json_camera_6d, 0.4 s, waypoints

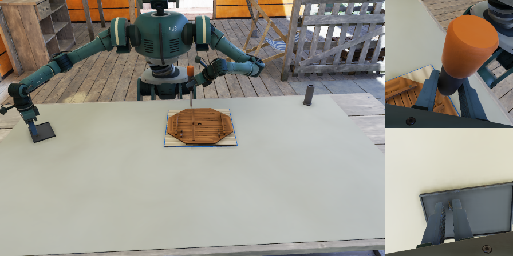R -733 15 1367, 2 84 55, -63 -42 66, 12. L -7 -216 1451, -63 24 74, 61 -44 66, 29. Base. Camera 793, -1 -83 -55
{"right": {"position": [-0.733, 0.015, 1.367], "rotation": [-0.780, 0.355, -0.516, -0.626, -0.416, 0.660], "gripper": 0.012}, "left": {"position": [-0.007, -0.216, 1.451], "rotation": [-0.488, -0.863, -0.132, 0.609, -0.445, 0.657], "gripper": 0.029}, "base": [0.000, 0.000, 0.000]}

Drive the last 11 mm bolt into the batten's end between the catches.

{"right": {"position": [-0.733, 0.018, 1.368], "rotation": [-0.778, 0.361, -0.514, -0.628, -0.408, 0.663], "gripper": 0.012}, "left": {"position": [-0.005, -0.217, 1.454], "rotation": [-0.494, -0.858, -0.142, 0.596, -0.453, 0.662], "gripper": 0.000}, "base": [0.000, 0.000, 0.000]}
